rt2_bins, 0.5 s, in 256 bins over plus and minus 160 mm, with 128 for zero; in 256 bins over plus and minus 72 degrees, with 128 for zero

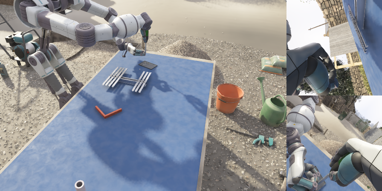R 742 187 290, 3 18 -98, -20 96 17, 14, tips 22 43 152, 33 74 154, 8 82 154. L 749 190 162, 95 25 -17, -29 92 -28, 0, tips 24 -50 133, 28 -65 135, 9 -54 84. Base. Camera 1220 -1434 968, -23 77 -59, 95 30 2

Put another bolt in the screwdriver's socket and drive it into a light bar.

0 127 129 128 128 128 99 255 128 128 129 128 128 128 128 128 128 128 128 128 128 128 128 254 128 128 128 128 128 128 128 128 128 128 128 128
